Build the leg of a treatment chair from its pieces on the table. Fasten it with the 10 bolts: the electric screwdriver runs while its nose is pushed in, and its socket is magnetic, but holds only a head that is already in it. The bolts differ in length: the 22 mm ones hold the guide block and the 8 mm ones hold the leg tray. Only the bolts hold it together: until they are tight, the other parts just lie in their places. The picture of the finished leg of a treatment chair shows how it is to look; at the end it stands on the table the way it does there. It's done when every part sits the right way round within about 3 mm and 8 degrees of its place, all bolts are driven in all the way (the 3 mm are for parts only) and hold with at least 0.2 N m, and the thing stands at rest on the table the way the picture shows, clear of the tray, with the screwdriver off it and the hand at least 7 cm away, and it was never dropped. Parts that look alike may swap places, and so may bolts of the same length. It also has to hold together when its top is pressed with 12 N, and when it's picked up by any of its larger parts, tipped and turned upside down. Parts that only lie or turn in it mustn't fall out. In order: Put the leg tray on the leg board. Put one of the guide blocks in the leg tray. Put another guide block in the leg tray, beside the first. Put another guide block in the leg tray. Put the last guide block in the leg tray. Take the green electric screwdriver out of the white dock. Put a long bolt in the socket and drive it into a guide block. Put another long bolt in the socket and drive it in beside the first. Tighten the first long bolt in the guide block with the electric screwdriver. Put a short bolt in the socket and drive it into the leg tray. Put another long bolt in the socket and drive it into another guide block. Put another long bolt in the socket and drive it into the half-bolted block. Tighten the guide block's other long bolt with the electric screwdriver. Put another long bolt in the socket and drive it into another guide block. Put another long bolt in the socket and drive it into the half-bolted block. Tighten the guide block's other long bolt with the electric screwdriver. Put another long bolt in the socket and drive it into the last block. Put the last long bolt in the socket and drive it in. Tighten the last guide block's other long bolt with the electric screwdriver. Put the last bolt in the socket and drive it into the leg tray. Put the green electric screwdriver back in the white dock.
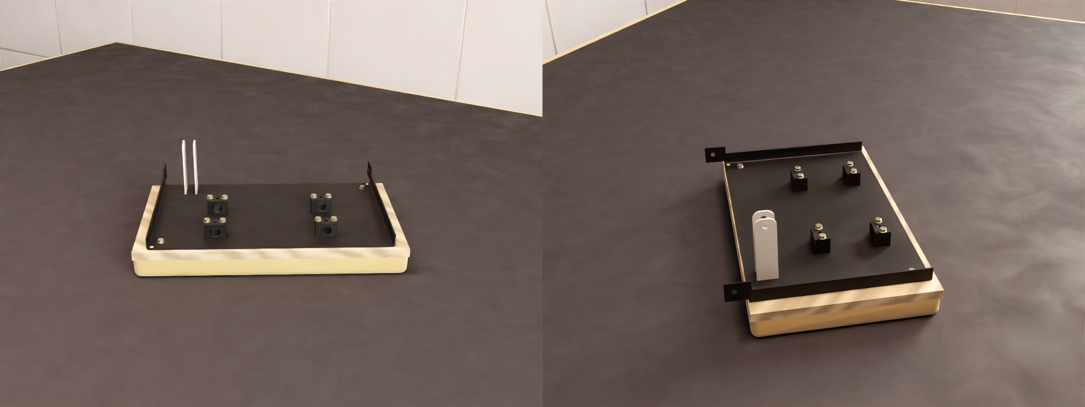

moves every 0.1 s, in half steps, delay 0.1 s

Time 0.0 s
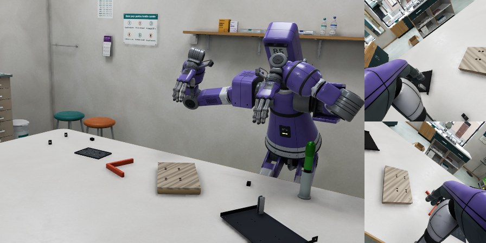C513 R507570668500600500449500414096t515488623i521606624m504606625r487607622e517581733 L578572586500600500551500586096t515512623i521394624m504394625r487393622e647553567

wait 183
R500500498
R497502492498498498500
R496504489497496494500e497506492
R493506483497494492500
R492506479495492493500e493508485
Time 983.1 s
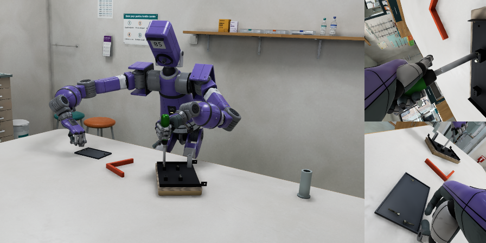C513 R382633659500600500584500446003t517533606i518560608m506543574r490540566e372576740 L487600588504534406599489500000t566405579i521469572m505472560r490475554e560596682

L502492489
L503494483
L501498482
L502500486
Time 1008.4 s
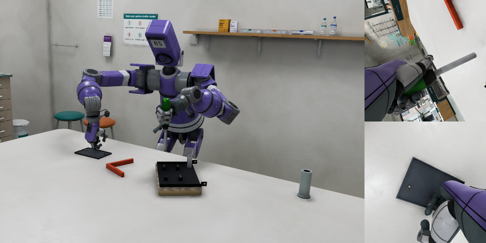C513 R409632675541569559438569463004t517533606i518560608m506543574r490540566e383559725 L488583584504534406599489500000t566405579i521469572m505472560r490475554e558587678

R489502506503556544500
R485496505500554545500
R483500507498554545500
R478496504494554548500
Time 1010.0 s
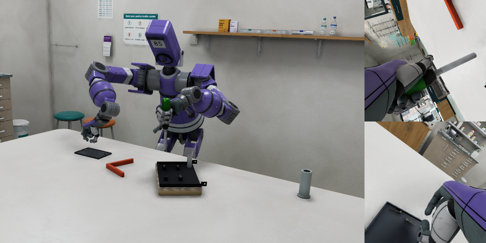C513 R392632676491599506416490553004t517533606i518560608m506543574r490540566e391551719 L488583584504534406599489500000t566405579i521469572m505472560r490475554e558587678

hold
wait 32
R500500500
R499508496
R497516492
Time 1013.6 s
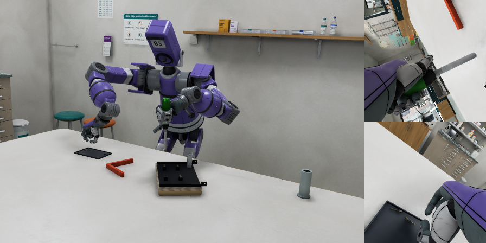C513 R392633676491599506416490553004t517533606i518560608m506543574r490540566e391552718 L488583585504534406599489500000t566405579i521469572m505472560r490475554e558587678

R496526490500498500500
R494532489
R494530491
R495520493e509508492
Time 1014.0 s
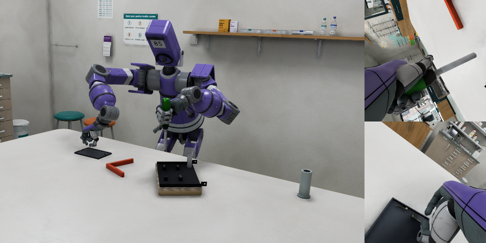C513 R391638673491599506415490552004t517533606i518560608m506543574r490540566e393556717 L488583585504534406599489500000t566405579i521469572m505472560r490475554e558587678

hold
hold
hold
hold
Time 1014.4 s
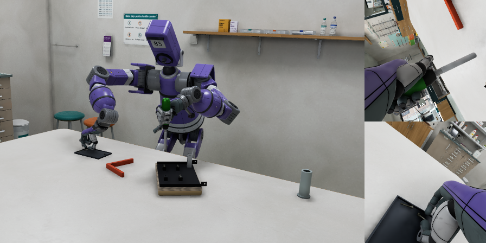C513 R390640673491599505415490552004t517533606i518560608m506543574r490540566e393556716 L488583585504534406599489500000t566405579i521469572m505472560r490475554e558587678

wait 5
R500504500
R500506500
R500506500
R500504500
R504504499
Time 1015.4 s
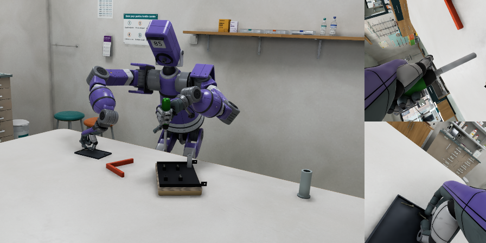C513 R390641673491599506415490552004t517533606i518560608m506543574r490540566e393557716 L488583584504534406599489500000t566405579i521469572m505472560r490475554e558587678

R508504497
R511504494
R513504492
R513506492
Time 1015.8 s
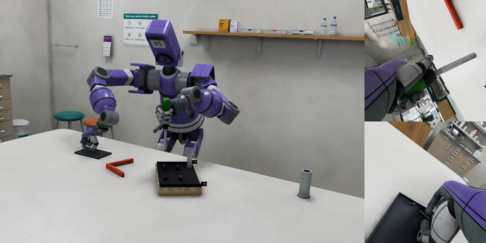C513 R392641672491599505415490552003t517534606i518560608m506543574r490540566e395558715 L488583585504534406599489500000t566405579i521469572m505472560r490475554e558587678

R513508494t500499501
R510506496t500498502
R506506497t500497503
Rt500496503
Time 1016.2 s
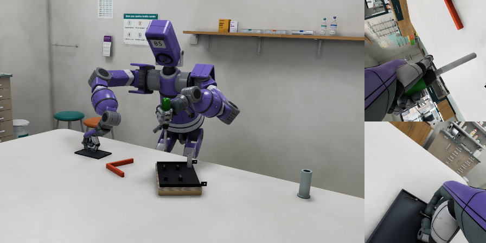C513 R394642671491599505416490552001t518536604i518560607m506543574r490540566e396559714 L488583585504534406599489500000t566405579i521469572m505472560r490475554e558587678

Rt500495504i500500501
Rt500494504
Rt500493504e469564520
Rt500493504
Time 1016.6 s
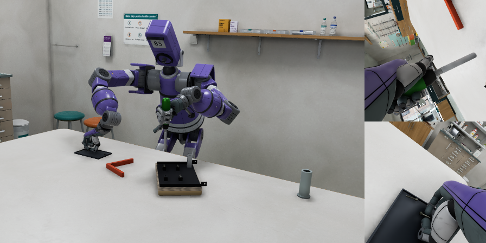C513 R394642670491599505415490552001t517536605i518561608m506543574r490540566e394562715 L488583585504534406599489500000t566405579i521469572m505472560r490475554e558587678

Rt500493504
R498506502t500495503
R500502502
R501494504
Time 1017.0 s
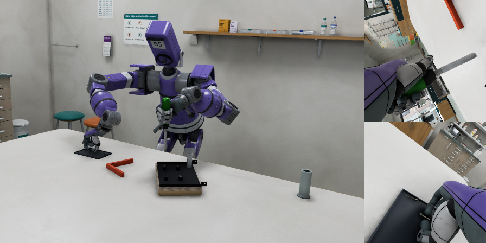C513 R394641671491600505416490553004t517533606i518560608m506543574r490540566e392566716 L488583585504534406599489500000t566405579i521469572m505472560r490475554e558587678

R503478508
R504462513
R502458514t500502499e490470510
R500468514t500504498
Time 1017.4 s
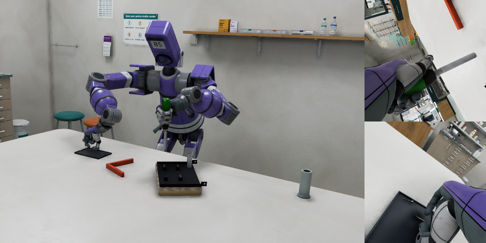C513 R395636672491599505415490552008t517529608i518560608m506543574r490540566e390562718 L488583584504534406599489500000t566405579i521469572m505472560r490475554e558587678

R501482508
hold
hold
hold
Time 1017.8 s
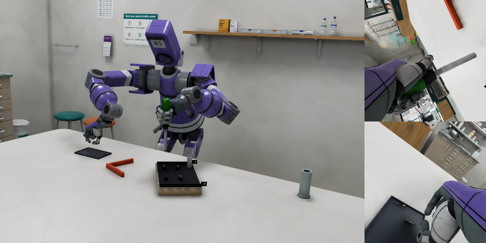C513 R395633674491599505415490552004t517533606i518560608m506543574r490540566e389560719 L488583584504534406599489500000t566405579i521469572m505472560r490475554e558587678

hold
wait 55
R497506496500494500500
R496516490500484500500e504498497
R494526487500478500500
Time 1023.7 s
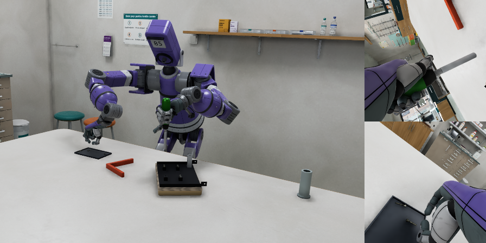C513 R394634673491599505413490548004t517533606i518560608m506543574r490540566e390560719 L488583585504534406599489500000t566405579i521469572m505472560r490475554e558587678

R493532483500480500500
R493532485500488500500
R497524492
R498516498
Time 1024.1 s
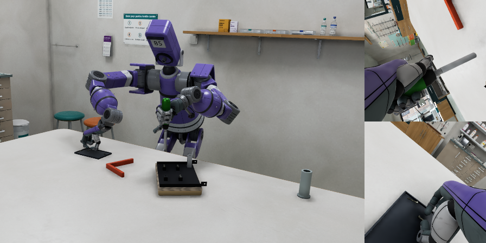C513 R393640670491599505409489540004t517533606i518560608m506543574r490540566e391563718 L488583584504534406599489500000t566405579i521469572m505472560r490475554e558587678

R500512500
R500508500
hold
R500504502
hold
Ri500500499
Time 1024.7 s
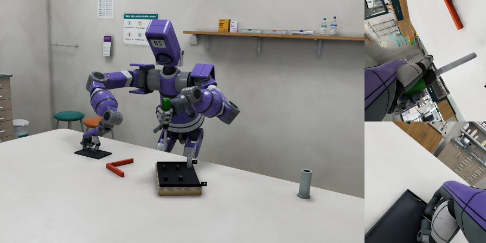C513 R393642670491599504409490540003t518534605i518561607m506543574r490540566e391564717 L488583585504534406599489500000t566405579i521469572m505472560r490475554e558587678

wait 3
Rt501498502
hold
Rt500501502i500498501
Rt500501500i500498499
Rt500503499i500496498m500500497r500500497
R498506502t501506498i501495497
Rm500500497r500500497
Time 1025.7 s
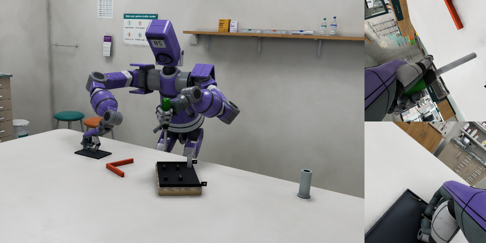C513 R393642670491599504409490540000t518538604i519557606m507543572r490540564e391564717 L488583585504534406599489500000t566405579i521469572m505472560r490475554e558587678

Rm500500497r500500497
Rt500501500i500498500m500500497r500500497
Rt499495503i499504503m500499503r500500504
Rt499496503i499503503m500500505
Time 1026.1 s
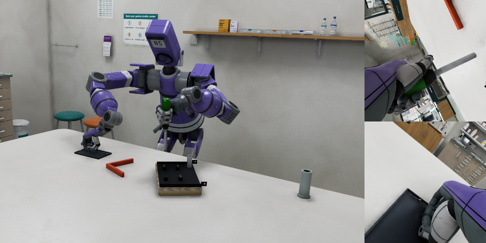C513 R393642670490599504409490540000t518540604i519555606m507543570r490540562e391564717 L488583585504534406599489500000t566405579i521469572m505472560r490475554e558587678

Rt500500501i500499500m500500503r500500503
R502504500500498500500t500503499i501496498m500501498r500500497
Rt500504499i501495498m500500497r500500497
Rm500500497r500500497
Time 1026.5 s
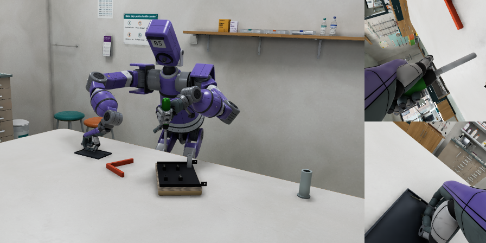C513 R393642670490599504409490539000t518541604i519555606m507543571r490540563e391564717 L488583585504534406599489500000t566405579i521469572m505472560r490475554e558587678

Ri500496499m500500497r500500497
Rt500503499m500500497
Rm500500497r500500497
Rt501504499i501496498m500500497r500501497
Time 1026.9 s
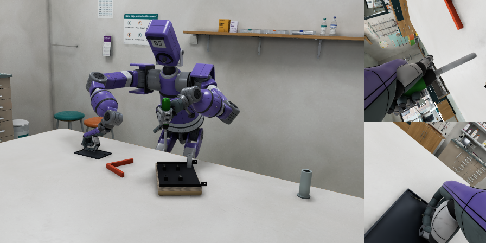C513 R393642670490599504409489539000t518541604i519554607m507543567r490540560e391564717 L488583585504534406599489500000t566405579i521469572m505472560r490475554e558587678

Rm500500497
Rr500501498
Rm500501498r500501499
Rr500501499
Rm500501499r500501499
hold
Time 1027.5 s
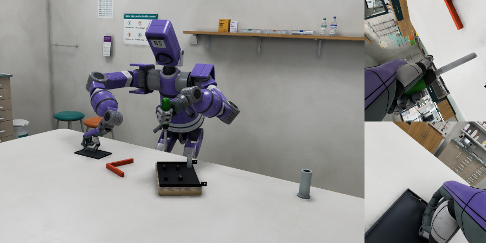C513 R393642670490599504409489539000t518541604i519554607m507545563r490543556e391564717 L488583585504534406599489500000t566405579i521469572m505472560r490475554e558587678

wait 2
Rt500502500i500497499
R500502500t500501500i500498499
R500500500
R500494500m500500501r500500501
R500490500t500500501i500499500m500500502r500500502
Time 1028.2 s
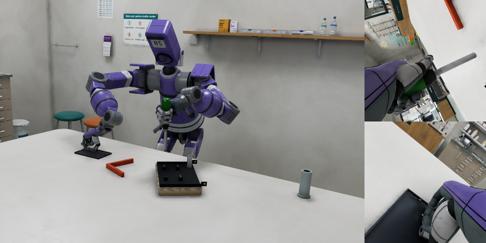C513 R393642670490599504409489539000t518541605i519554607m507545563r490543556e391564718 L488583585504534406599489500000t566405579i521469572m505472560r490475554e558587678

R500486500m500500503r500499503
R500488502m500499503r500499503
Rt500501500m500499503
R500496500
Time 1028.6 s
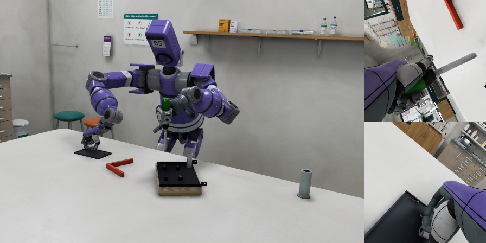C513 R393639670490599504409490539000t518541606i519554607m507544566r490542559e390563718 L488583585504534406599489500000t566405579i521469572m505472560r490475554e558587678

Rr500500501
hold
hold
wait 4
R500494500 L496498499505500503500
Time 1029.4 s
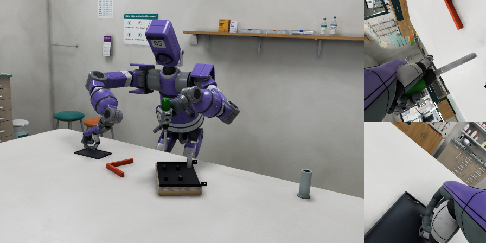C513 R393639670490599504409490539000t518541606i519554607m507544568r490542560e390563718 L488583585504534406599489500000t566405579i521469572m505472560r490475554e558587678

R500482500 L491496495511498506500
R502462498498496500500t500501499 L477494494525494514500
R504444497496492499500 L464492494538492520500
R507428493493484497500e483452519 L451492498547490526500
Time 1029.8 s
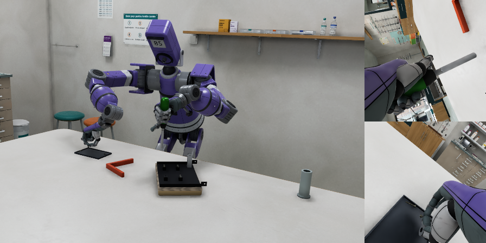C513 R394632670490600502408490537000t518541605i519554607m507544568r490542560e389559719 L484583584503548413600497502000t566405579i521469572m505472560r490475554e552584675

R508420486489476496500 L444494503549490528500
R512416478485468492500 L437498509547490528500
R518422475484460489500 L433504513545490529500
R523432466481454485500e476458537 L432510520544490529500
